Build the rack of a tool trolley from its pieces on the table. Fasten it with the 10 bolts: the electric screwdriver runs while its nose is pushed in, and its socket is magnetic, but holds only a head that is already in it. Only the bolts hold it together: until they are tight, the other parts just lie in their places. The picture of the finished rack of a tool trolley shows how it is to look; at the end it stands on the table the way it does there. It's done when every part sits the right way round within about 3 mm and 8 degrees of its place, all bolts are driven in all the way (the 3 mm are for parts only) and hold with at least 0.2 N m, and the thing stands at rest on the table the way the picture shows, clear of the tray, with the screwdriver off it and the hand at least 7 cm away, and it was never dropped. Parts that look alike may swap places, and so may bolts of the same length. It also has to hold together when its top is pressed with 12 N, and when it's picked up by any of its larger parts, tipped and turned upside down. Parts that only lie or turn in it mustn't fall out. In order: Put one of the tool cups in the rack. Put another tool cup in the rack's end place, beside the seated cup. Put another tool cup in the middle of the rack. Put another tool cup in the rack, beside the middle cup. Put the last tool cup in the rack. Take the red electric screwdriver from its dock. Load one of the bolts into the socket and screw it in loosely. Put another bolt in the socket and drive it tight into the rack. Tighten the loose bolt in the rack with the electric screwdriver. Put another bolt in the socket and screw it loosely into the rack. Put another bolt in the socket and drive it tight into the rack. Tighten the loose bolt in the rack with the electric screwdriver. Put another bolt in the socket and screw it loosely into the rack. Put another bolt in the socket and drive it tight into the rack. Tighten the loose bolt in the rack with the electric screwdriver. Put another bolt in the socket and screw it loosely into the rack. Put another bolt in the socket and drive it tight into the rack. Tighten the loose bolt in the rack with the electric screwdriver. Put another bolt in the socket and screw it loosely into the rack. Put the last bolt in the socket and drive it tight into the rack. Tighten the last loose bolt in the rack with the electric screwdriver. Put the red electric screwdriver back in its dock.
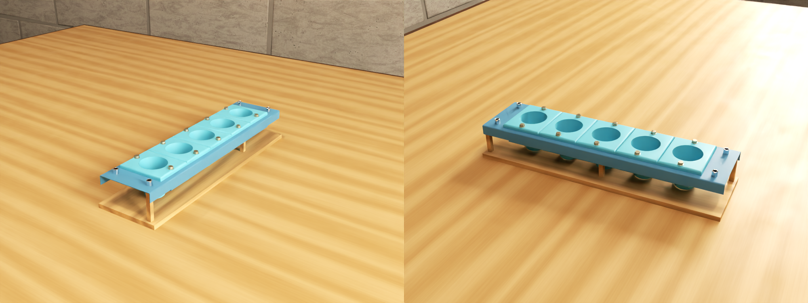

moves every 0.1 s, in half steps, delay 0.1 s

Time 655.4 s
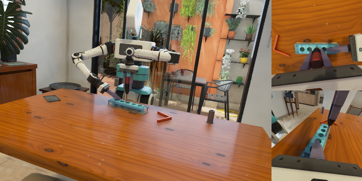C514 R477613622585551486483501401000e375546686 L490583609503600499406503533034e563520602

hold
L500504500
L500498500
L500494500
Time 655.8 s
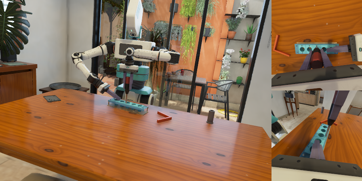C514 R477613622585551486483501401000e375546686 L489583609503600499406503533034e563520602

L500492500
L500490500
L500484500
L500484500
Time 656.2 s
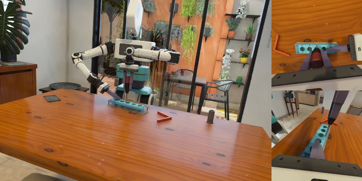C514 R477613622585551486483501401000e375546686 L490582609503600499406503533034e563520602

L499488498
L499488498
L499486498
L500486500
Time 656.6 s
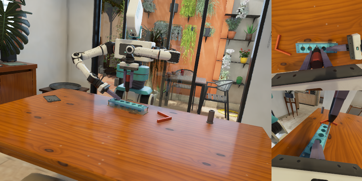C514 R477613622585551486483501401000e375546686 L490579609503600499406503533034e563519602

L500486500
L500486500
L501488502
L502490506
